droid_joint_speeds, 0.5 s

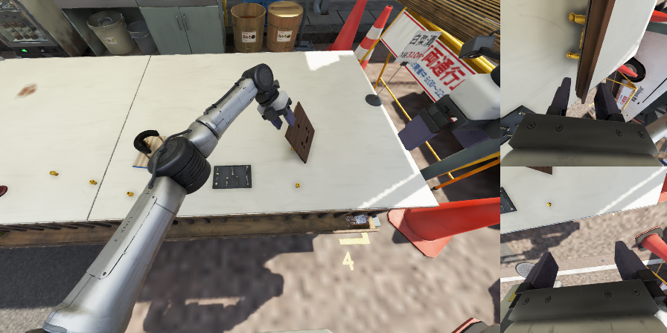R joints 106 67 -72 117 112 -115 56, 389 -342 361, 0 0 -100, 0 -100 0, 94. L joints 79 -10 -66 33 100 -83 15, 625 -142 146, -25 -59 -77, -31 -71 64, 41. Torso joints 230. Base. Head -2 63. Camera 223 -2 599, 45 -2 -89, -4 -100 0

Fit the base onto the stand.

[0.00, 0.00, 0.00, 0.00, 0.00, 0.00, 0.00, 0.00, -0.07, -0.09, -0.01, -0.08, -0.05, 0.07, -0.04, 0.59, 0.000, 0.000, 0.000, 0.000, 0.00, 0.00]
